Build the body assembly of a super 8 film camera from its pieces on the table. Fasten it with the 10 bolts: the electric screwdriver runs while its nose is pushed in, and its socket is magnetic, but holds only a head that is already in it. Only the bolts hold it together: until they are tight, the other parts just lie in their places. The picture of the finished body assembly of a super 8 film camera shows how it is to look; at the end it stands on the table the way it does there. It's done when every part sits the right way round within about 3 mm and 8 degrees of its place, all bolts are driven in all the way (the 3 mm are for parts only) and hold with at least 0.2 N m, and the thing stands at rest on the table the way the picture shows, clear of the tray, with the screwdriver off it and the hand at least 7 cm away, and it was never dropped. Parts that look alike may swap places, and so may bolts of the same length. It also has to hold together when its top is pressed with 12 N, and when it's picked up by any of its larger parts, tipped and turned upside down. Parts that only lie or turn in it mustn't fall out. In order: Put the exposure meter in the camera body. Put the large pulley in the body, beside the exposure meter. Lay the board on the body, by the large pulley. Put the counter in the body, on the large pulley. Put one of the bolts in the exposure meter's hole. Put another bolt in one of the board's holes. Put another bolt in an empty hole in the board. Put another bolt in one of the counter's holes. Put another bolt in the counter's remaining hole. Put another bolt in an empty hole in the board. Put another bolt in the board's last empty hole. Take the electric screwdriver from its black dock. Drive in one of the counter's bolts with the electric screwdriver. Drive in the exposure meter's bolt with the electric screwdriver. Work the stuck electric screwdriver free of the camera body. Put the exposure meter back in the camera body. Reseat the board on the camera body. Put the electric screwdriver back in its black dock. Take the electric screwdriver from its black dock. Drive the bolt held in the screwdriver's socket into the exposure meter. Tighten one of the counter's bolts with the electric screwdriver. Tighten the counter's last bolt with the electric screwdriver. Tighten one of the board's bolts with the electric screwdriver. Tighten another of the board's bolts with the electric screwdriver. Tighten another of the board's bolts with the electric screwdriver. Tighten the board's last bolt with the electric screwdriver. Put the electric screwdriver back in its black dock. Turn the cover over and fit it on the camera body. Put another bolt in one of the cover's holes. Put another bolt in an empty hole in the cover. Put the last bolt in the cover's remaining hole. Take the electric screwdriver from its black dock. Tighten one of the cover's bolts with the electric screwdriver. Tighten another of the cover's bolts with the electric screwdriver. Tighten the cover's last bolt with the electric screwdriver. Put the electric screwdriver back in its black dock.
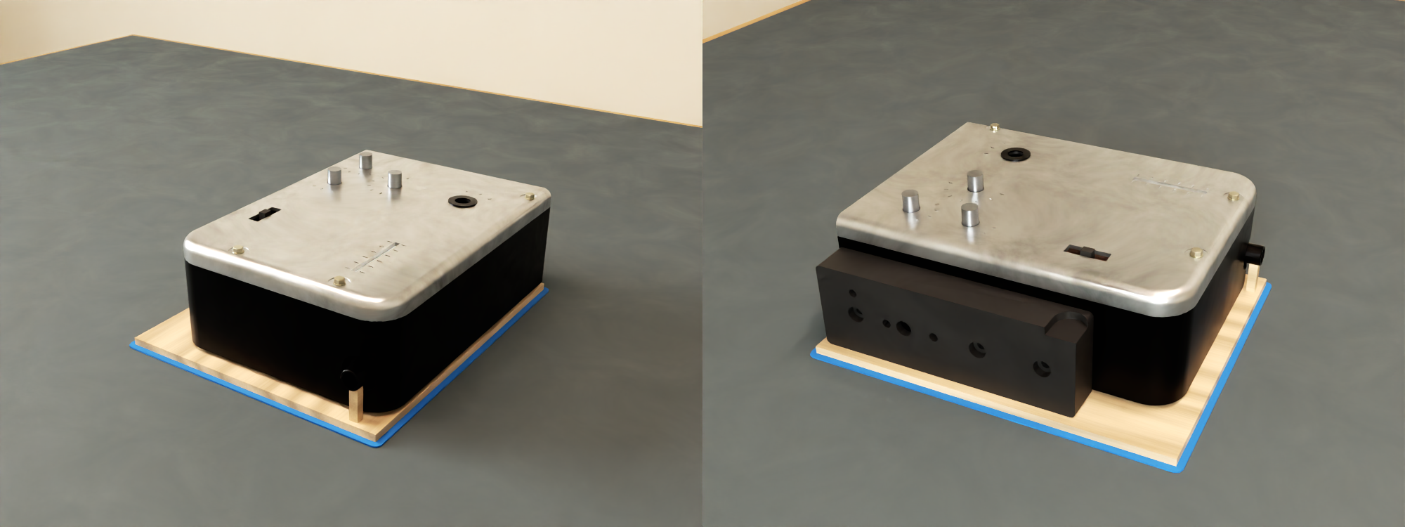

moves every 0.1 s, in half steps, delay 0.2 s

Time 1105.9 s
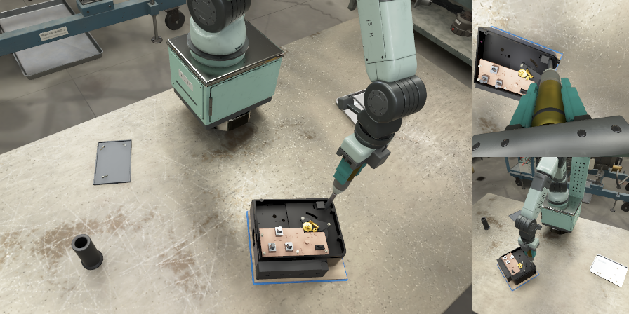C553 R572657357498600500582501557034e546544411

hold
hold
hold
hold
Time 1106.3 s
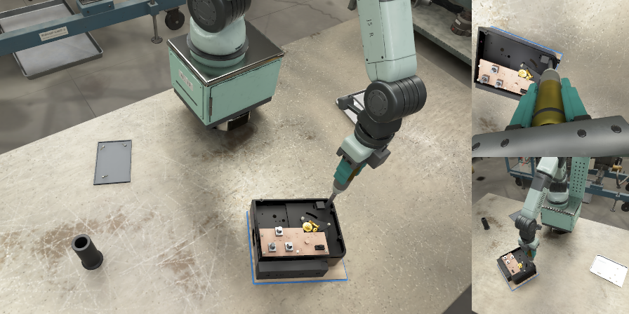C553 R572657357498600500582501557034e546544411

hold
hold
hold
hold
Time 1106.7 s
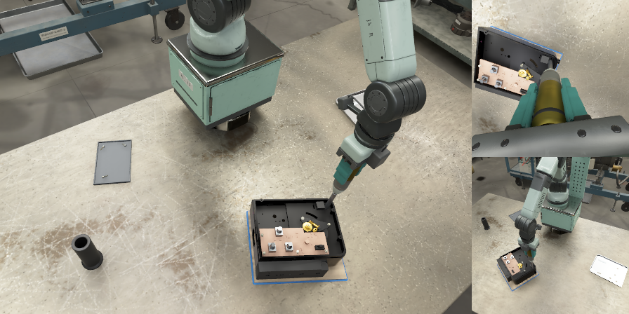C553 R572657357498600500582501557034e546544411

hold
hold
hold
hold
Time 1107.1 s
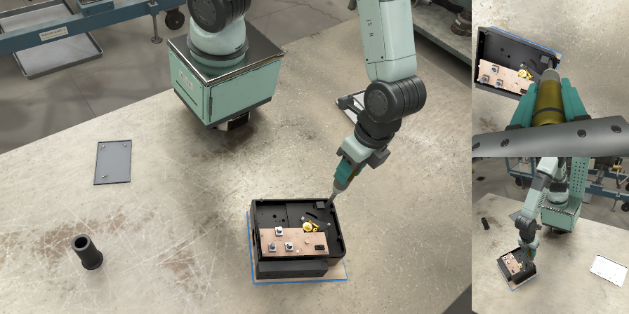C553 R572657357498600500582501557034e546544411

hold
hold
hold
hold
